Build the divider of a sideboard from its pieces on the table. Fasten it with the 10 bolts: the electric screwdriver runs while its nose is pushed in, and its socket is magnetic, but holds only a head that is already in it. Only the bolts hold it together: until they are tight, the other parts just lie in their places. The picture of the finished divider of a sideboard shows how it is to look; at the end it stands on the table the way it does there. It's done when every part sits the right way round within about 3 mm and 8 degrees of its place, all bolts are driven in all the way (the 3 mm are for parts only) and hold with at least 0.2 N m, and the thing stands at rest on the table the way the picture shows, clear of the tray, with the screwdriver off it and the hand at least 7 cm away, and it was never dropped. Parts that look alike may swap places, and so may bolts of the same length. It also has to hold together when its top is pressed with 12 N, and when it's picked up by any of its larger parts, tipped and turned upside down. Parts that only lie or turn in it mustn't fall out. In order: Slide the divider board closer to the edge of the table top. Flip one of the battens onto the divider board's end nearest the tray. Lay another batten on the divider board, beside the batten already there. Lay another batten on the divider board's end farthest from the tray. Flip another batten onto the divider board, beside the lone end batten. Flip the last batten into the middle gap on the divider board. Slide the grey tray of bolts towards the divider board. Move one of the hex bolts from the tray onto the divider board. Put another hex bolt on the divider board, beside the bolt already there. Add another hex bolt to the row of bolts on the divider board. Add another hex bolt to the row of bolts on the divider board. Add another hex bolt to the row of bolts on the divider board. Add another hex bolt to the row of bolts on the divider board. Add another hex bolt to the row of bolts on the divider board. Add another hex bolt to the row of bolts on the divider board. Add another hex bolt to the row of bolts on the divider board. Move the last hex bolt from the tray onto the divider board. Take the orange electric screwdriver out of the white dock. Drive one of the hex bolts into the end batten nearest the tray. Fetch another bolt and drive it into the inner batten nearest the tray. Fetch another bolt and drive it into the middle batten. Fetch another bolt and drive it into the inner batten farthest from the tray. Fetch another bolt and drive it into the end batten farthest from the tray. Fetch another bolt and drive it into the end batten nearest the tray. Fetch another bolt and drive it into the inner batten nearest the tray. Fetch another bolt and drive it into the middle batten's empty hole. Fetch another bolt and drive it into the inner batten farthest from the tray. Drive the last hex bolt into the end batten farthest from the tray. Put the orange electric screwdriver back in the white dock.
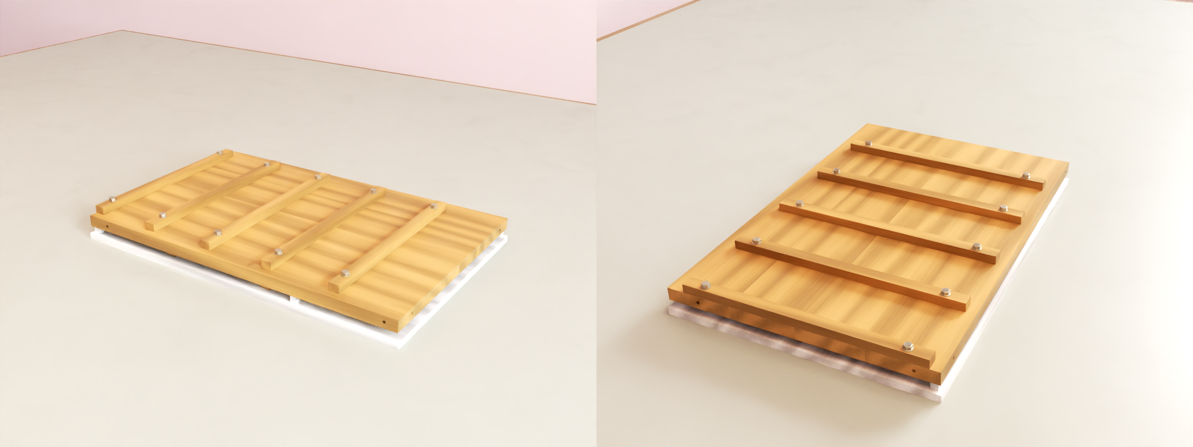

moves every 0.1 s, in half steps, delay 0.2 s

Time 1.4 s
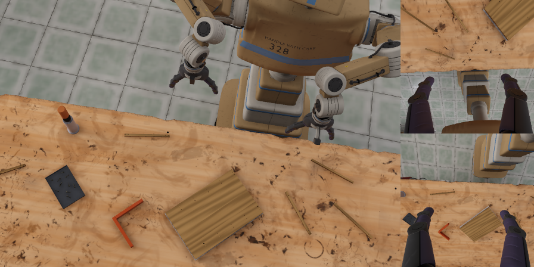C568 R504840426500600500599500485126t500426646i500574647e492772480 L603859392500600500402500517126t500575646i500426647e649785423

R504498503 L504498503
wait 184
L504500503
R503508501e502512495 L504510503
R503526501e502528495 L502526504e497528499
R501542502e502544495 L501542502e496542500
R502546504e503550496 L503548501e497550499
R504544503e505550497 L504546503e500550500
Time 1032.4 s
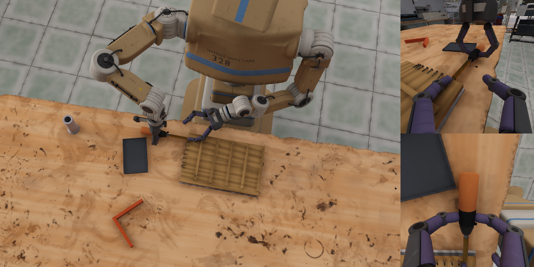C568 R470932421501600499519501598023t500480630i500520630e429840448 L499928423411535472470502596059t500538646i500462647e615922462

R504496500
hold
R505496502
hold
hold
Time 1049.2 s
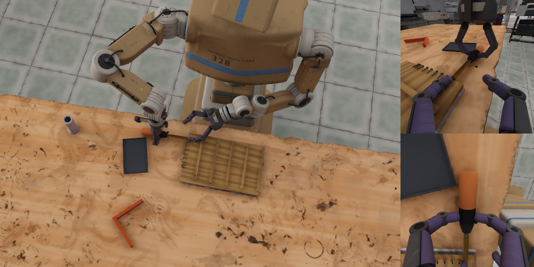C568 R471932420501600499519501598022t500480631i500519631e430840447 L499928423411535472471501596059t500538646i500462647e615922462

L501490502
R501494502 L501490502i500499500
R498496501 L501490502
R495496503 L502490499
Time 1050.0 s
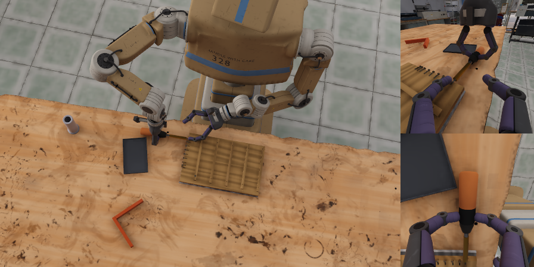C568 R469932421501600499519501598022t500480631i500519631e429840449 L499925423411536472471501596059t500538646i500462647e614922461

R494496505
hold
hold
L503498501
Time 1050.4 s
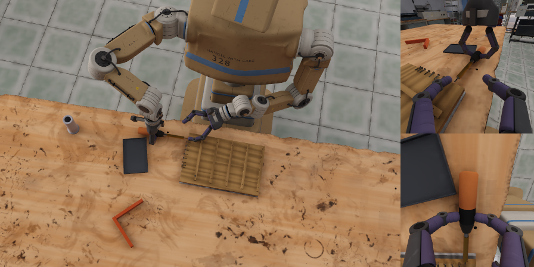C568 R467932421501600499519501598022t500480631i500519631e427840450 L499925423411536472470501596059t500538646i500462647e614922461

hold
hold
R501494502
hold
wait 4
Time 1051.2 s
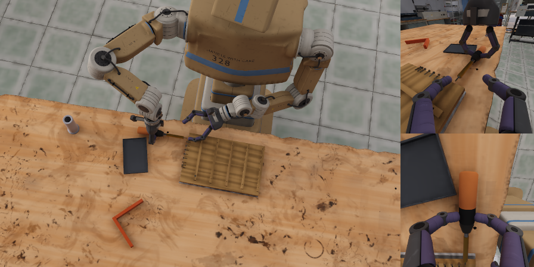C568 R467932421501600499519501598022t500480631i500519631e427840450 L499925423411536472470501596059t500538646i500462647e614922461

hold
hold
hold
hold
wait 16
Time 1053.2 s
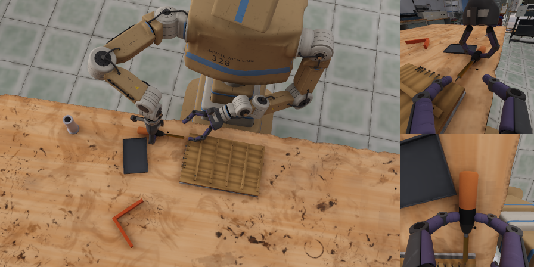C568 R467932421501600499519501598022t500480631i500519631e427840450 L499925423411536472470501596059t500538646i500462647e614922461

hold
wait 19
Rt500511493i500483490
R501494502t500515491i500478486 L504494503
R501488502 L508492503
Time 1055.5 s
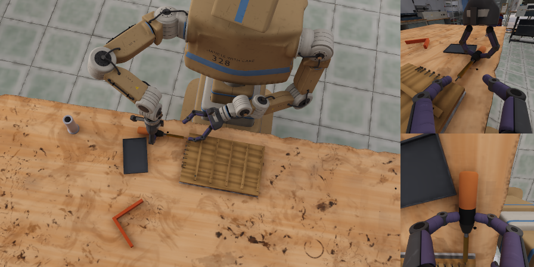C568 R467932421501600499519501598022t500480631i500519631e427840450 L499925423411536472470501596059t500538646i500462647e614922461

R500476500t500516490i500477485 L513488504
R498466501e501470506 L519484506
R497454499499504498500i500477486e500456513 L521478507
R501446497499512494500 L522472509
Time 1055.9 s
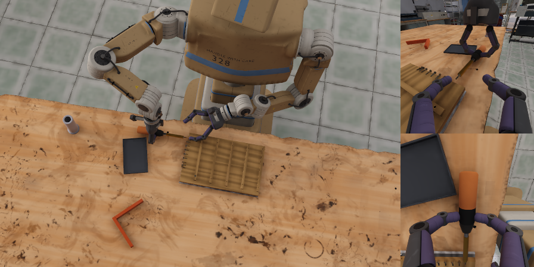C568 R466930421501600499519501598022t500480631i500519631e427839451 L500924423411536472470501596059t500538646i500462647e615922461

R512448492500522487500t500516491 L522472509
R521452483498532483500 L522472509
R527458478497540477500 L522470509
R530464476498546474500t500515490i500478486 L523470506
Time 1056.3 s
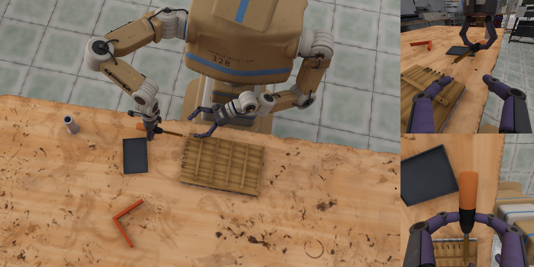C568 R467920420506600498528500596022t500480631i500519631e425832455 L505919424411536472470501595059t500538646i500462647e618922460

R530470476501548470500i500478487 L521472501
R532474475503548470500i500479487 L519474497499500503500
R530476476503548471500t500515491 L517478489497500504500
R529476478505548470500i500479488 L515478481498498505500i500501500
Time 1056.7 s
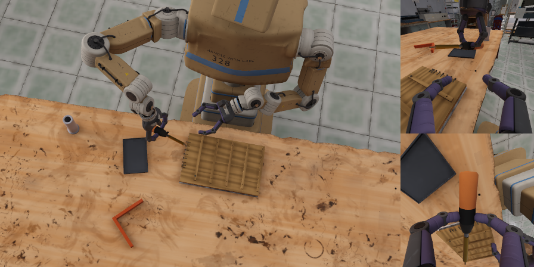C568 R473913415523597492557493582022t500480631i500519631e422833459 L510913425411536472470501595059t500538646i500462647e620922458

R528478479507546470500t500514491 L514480475498498505500
R528478479511546468500 L513482473496498506500
R527478478512544467500 L515482472496496506500
R526478476512544467500i500480488 L515482472498496505500
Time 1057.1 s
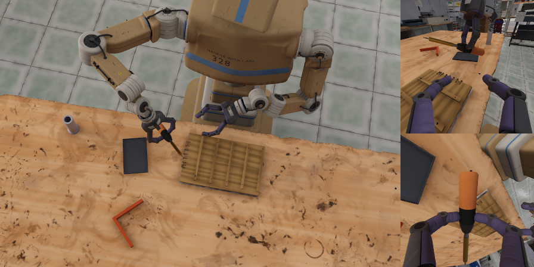C568 R480909409540590485579474556022t500480631i500519631e419837463 L513909421410533471469501595059t500538646i500462647e623921454

R527480478512544467500 L516482474498498505500
R529480478514542466500 L518482473496498506500
R530482480517540467500 L516482474496496506500
R530484480519540466500e495518507 L515478472497496508500
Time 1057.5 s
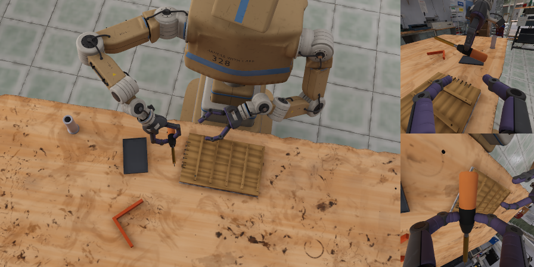C568 R486905404555580477583449523022t500480631i500519631e416843466 L515905414410528468467501594059t500538646i500462647e626919450

R529484478518538464500i500480489 L513478473496496506500e512490483
R527482478520536463500e496524504 L513478473498498505500
R527482478520538461500 L516476474496498506500e512484494
R528492479521536462500 L516484474498496505500
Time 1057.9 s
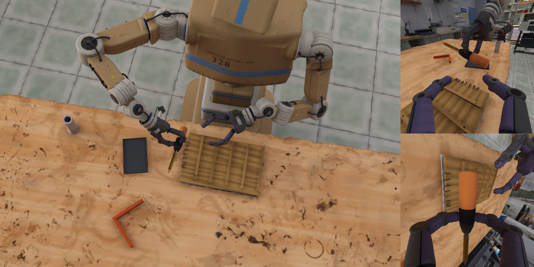C568 R492902398566568469570429491022t500480631i500519631e415846467 L518901408409524465464502593059t500538646i500462647e628919447

R531486478521534462500 L516478474496496506500
R534490478523532461500 L516484474496498506500t500499500i500501500
R531488478522530460500i500481489 L516480474496498506500
R532488479524532459500 L516478474498496505500
